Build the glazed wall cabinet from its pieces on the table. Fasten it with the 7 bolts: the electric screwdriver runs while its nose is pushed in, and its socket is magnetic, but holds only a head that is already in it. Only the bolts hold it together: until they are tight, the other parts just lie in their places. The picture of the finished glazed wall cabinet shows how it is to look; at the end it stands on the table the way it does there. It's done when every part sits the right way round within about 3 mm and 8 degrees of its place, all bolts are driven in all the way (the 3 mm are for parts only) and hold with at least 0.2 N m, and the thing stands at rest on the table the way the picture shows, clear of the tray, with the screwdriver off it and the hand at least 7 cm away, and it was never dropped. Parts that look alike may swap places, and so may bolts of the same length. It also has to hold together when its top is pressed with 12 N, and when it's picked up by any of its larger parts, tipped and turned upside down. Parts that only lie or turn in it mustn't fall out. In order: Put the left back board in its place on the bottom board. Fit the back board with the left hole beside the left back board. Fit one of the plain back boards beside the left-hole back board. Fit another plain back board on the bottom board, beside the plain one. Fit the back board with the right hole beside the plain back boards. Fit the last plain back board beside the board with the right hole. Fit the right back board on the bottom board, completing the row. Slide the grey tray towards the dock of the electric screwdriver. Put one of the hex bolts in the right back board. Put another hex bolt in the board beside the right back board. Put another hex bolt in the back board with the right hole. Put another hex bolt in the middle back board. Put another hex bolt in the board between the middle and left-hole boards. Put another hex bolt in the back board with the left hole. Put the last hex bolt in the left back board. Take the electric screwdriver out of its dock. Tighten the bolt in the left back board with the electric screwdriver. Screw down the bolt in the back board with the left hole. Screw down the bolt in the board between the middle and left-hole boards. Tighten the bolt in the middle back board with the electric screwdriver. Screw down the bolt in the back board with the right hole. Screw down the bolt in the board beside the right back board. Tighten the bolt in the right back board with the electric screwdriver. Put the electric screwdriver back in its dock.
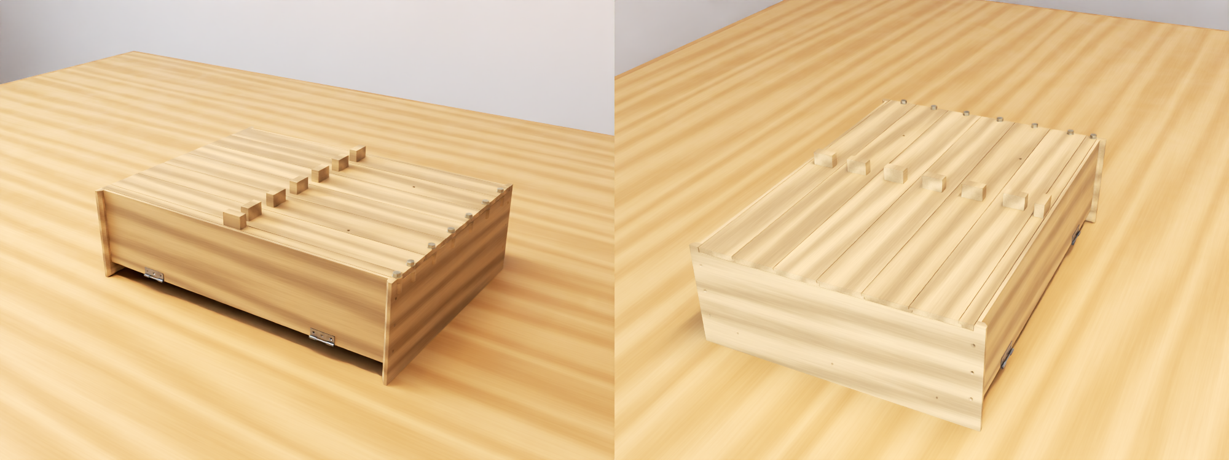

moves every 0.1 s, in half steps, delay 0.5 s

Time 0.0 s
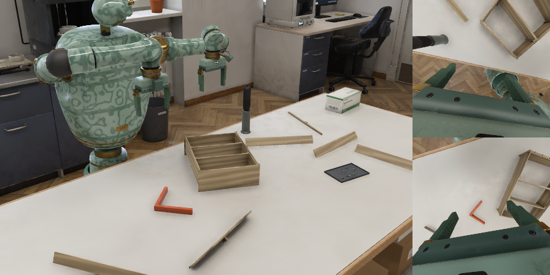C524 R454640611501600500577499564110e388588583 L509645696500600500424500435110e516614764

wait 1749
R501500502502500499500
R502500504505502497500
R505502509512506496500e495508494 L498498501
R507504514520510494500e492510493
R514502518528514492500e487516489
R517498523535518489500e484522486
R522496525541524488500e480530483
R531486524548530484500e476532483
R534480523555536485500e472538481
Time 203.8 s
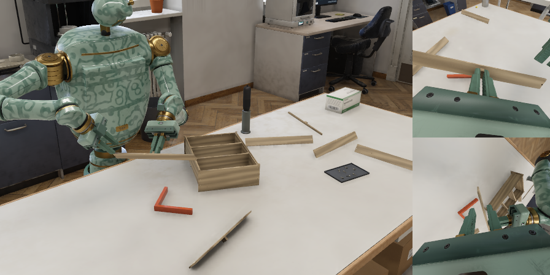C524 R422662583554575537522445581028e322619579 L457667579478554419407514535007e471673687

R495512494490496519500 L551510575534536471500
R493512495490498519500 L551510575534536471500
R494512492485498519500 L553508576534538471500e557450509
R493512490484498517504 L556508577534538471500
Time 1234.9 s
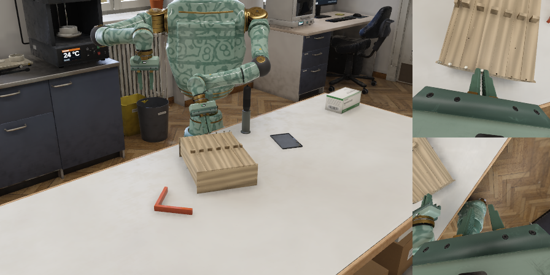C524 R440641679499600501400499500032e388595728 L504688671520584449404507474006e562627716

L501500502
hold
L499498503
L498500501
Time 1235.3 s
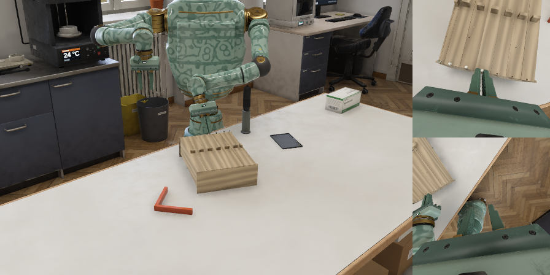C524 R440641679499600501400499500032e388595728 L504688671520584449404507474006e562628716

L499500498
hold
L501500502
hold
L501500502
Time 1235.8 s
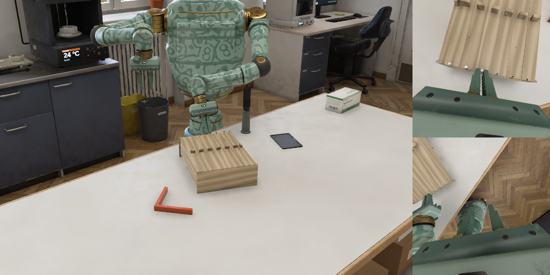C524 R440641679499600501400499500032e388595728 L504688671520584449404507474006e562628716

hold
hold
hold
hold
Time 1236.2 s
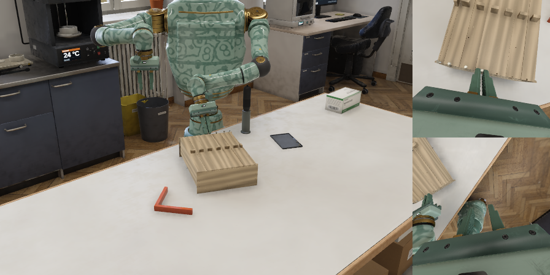C524 R440641679499600501400499500032e388595728 L504688671520584449404507474006e562628716

hold
hold
hold
hold
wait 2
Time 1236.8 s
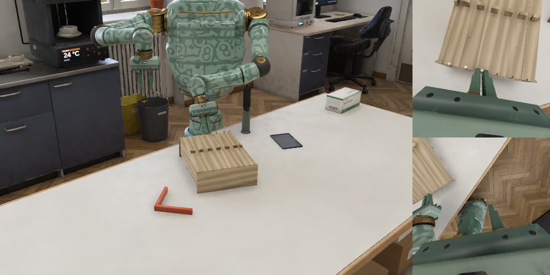C524 R440641679499600501400499500032e388595728 L504688671520584449404507474006e562628716

hold
hold
hold
hold
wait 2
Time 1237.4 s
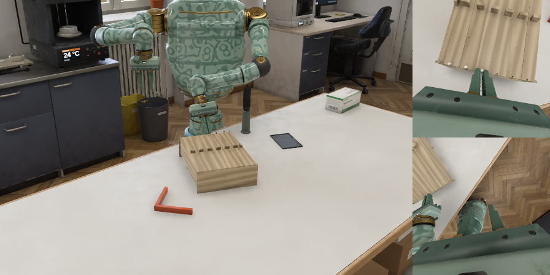C524 R440641679499600501400499500032e388595728 L504688671520584449404507474006e562628716

L501500502500500500515
L501500502500500500506
hold
L500498500
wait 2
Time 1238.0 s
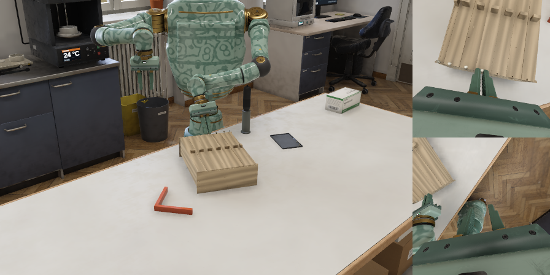C524 R440641679499600501400499500032e388595728 L504688671520584449404507474006e562628716

hold
hold
hold
hold
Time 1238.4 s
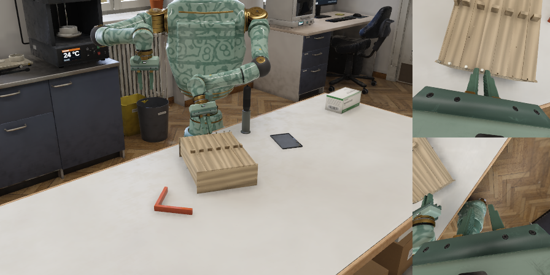C524 R440641679499600501400499500032e388595728 L504688671520584449404507474012e562628716

hold
hold
hold
hold
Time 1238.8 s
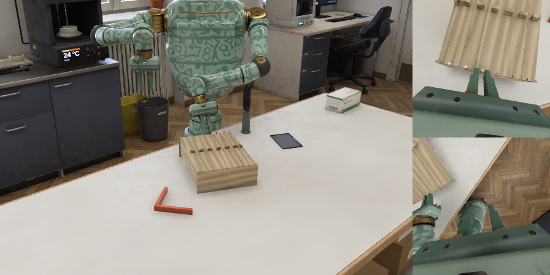C524 R440641679499600501400499500032e388595728 L504688671520584449404507474012e562628716

hold
hold
hold
hold
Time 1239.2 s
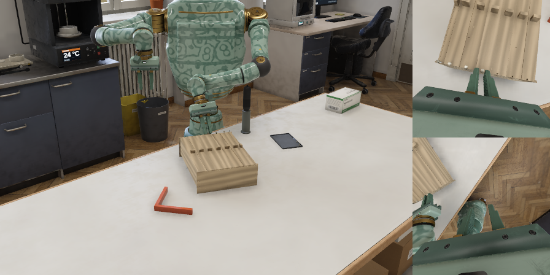C524 R440641679499600501400499500032e388595728 L504688671520584449404507474012e562628716

hold
hold
hold
hold
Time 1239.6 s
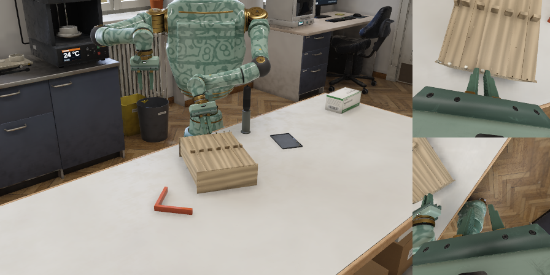C524 R440641679499600501400499500032e388595728 L504688671520584449404507474012e562628716

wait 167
L500498500
L500486500
L501470502
L511452503504500500500
L526440507510500502500
L556450516517498507500e567470490
L584468526525496509500
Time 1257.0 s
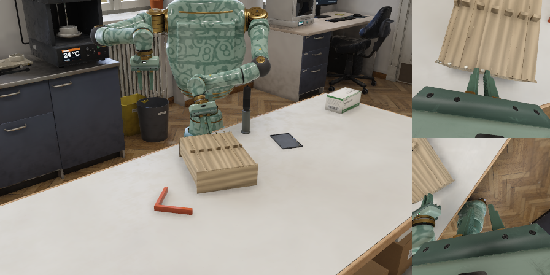C524 R440641679499600501400499500032e388595728 L504687671520584449404507474012e562627716

L599480530531496511500
L602484526531498511500
L597488526528498510500
L591492527525496509500
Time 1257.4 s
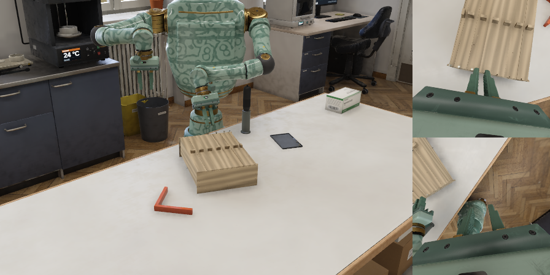C524 R440641679499600501400499500032e388595728 L508677672519586453404507474012e566624714

L576496524520496508500
L561500518514498506500
L562506515513498507500
L567508517513498507500
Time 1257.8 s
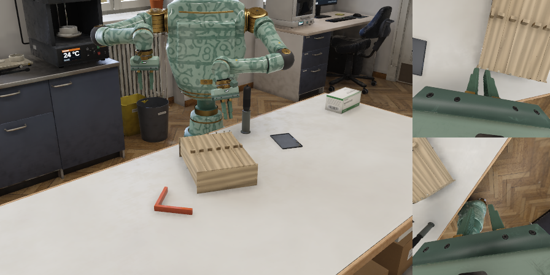C524 R440641679499600501400499500032e388595728 L530673678511596474404504474012e592619718

L580512519514498506500
L588514522513498507500
L579514522510500506500
L564514519507500505500
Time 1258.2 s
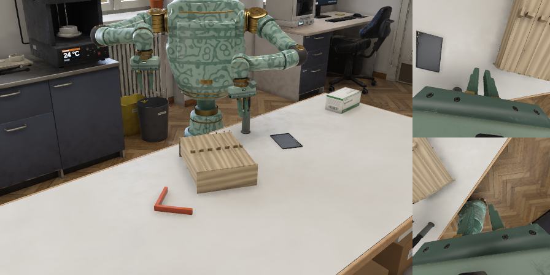C524 R440641679499600501400499500032e388595728 L545673682506599485404502472012e606617724

L558514515506500503500
L561514513505500502500
L572522517505500502500
L587530520
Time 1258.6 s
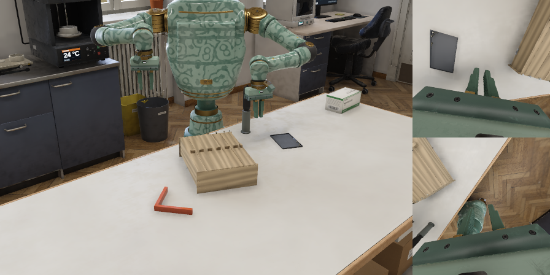C524 R440641679499600501400499500032e388595728 L562676686501600494404500472012e618615735

L593536523503502501500
L593540522502504499500
L589544519
L584546517501502497500
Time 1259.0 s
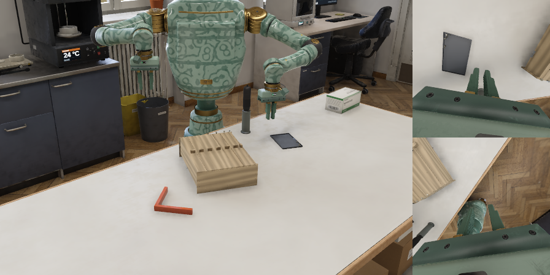C524 R440641679499600501400499500032e388595728 L574679689499600498404499472012e623614740

L565550511
L539552506499502498500
L518548504
L506538503
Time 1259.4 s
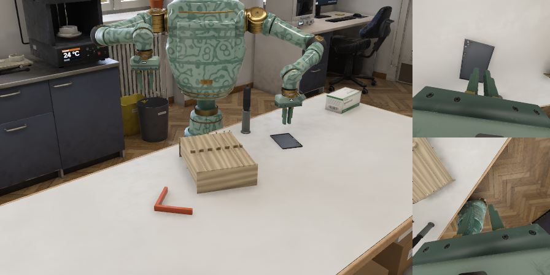C524 R440641679499600501400499500032e388595728 L595688693499600500404499473012e631612753

L504522503
L500508500
hold
hold
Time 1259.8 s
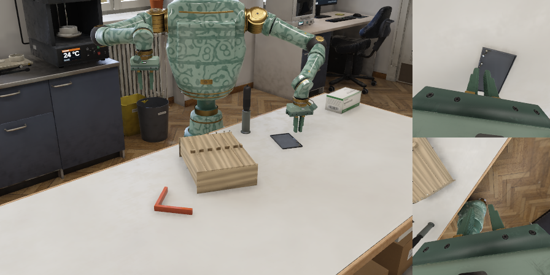C524 R440641679499600501400499500032e388595728 L605699695500600500403500475012e632615756

hold
hold
hold
hold
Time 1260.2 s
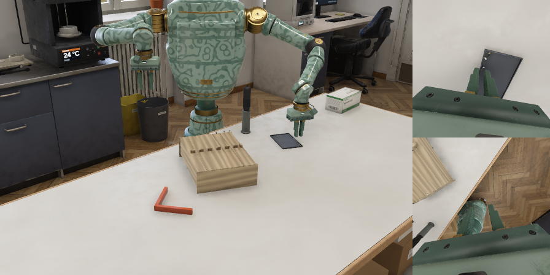C524 R440641679499600501400499500032e388595728 L606702695500600500403500475012e631616756

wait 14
L501502502500500500488
L500512500500502500500
L497524499
L497522499
L500514500
L500508500
L500506500
hold
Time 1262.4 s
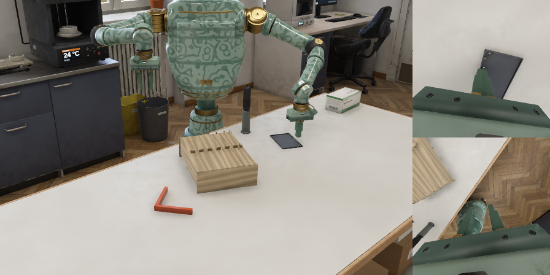C524 R440641679499600501400499500032e388595728 L605704695500600500403500476000e630618755

L501500502
hold
hold
L500500500
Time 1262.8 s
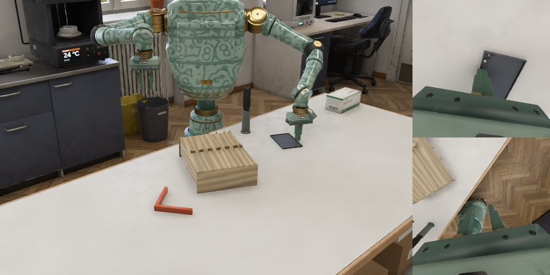C524 R440641679499600501400499500032e388595728 L605707695500600500403500476000e629619754

hold
hold
hold
hold
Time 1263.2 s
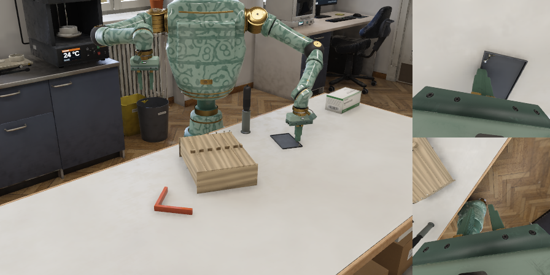C524 R440641679499600501400499500032e388595728 L605708695500600500403500476000e629619755

L500502500
L500504500
L500504500
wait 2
L498504501
L496502502
L494502501
L494502501
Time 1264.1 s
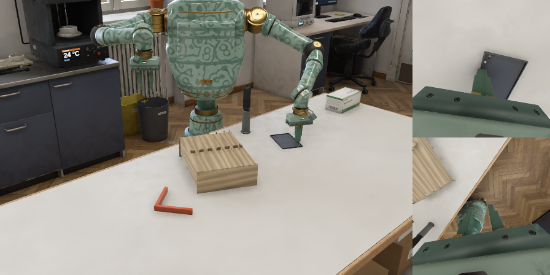C524 R440641679499600501400499500032e388595728 L605708695500600500403500476000e629619754

L491502500
L489502501
L489502501
L489500501
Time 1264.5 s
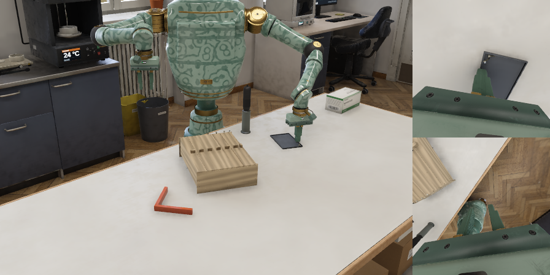C524 R440641679499600501400499500032e388595728 L605708695500600500403500476000e629619754

L488502499
L488502499
L489502501
L490502503
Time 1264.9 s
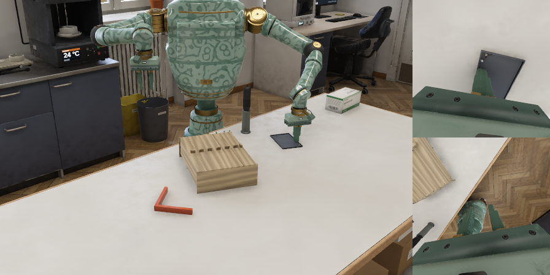C524 R440641679499600501400499500032e388595728 L603708695500600500403500476000e629620754

L490500503
L488500504
L488502504
L490502503
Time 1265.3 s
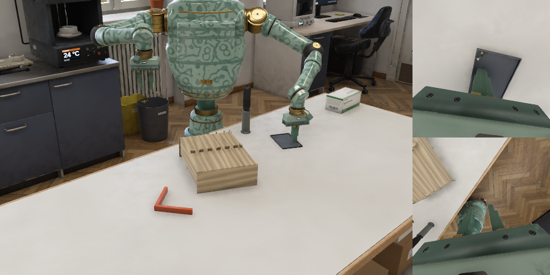C524 R440641679499600501400499500032e388595728 L601708694500600500403500476000e628620753

L492502502
L493502504
L495500503
L498498501
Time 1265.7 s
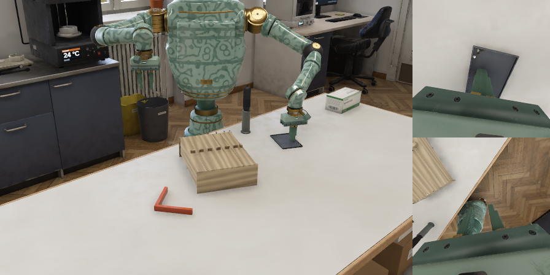C524 R440641679499600501400499500032e388595728 L599708695500600500403500476000e628621753

hold
hold
hold
Le495524516
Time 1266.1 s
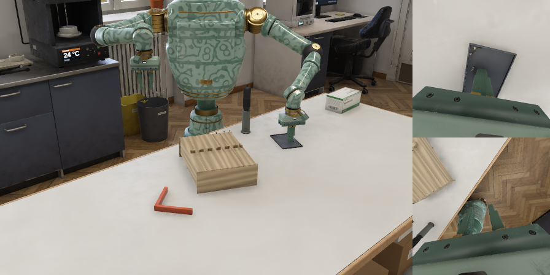C524 R440641679499600501400499500032e388595728 L597709695500600500403500476000e627621753

hold
hold
L500496500
L500486500
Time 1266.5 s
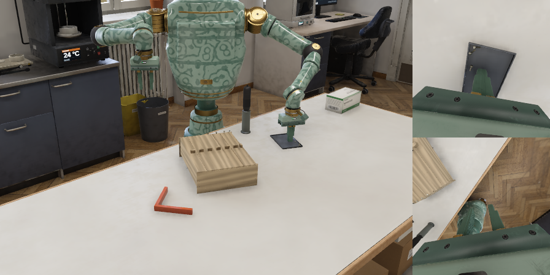C524 R440641679499600501400499500032e388595728 L597708695500600500403500476000e627621753

L501472502
L503464501
L501466502
L501480502
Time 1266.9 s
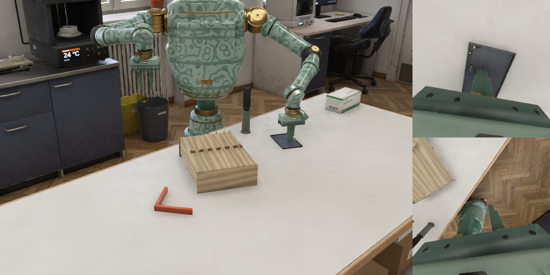C524 R440641679499600501400499500032e388595728 L597708695500600500403500476000e627624755

L500492500
hold
hold
hold
